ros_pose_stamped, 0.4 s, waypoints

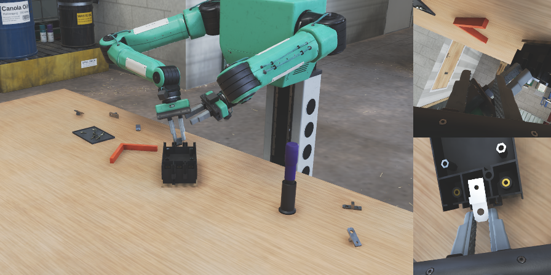R 460 -51 837, 12 40 -91, 69 -69 -21, 17. L 363 -93 872, 87 -35 -36, 27 93 -25, 30. Camera 1588 1117 1479, -68 -63 -37, -68 73 1
right_pose: {position: {x: 0.4601, y: -0.0514, z: 0.8372}, orientation: {x: -0.909, y: -0.357, z: -0.131, w: 0.170}}
right_gripper: {position: 0.0168}
left_pose: {position: {x: 0.3627, y: -0.0935, z: 0.8723}, orientation: {x: 0.045, y: 0.822, z: -0.182, w: 0.538}}
left_gripper: {position: 0.0300}

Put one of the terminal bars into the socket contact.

right_pose: {position: {x: 0.4591, y: -0.0506, z: 0.8348}, orientation: {x: -0.907, y: -0.377, z: -0.171, w: 0.078}}
right_gripper: {position: 0.0000}
left_pose: {position: {x: 0.3624, y: -0.0938, z: 0.8724}, orientation: {x: 0.045, y: 0.822, z: -0.182, w: 0.538}}
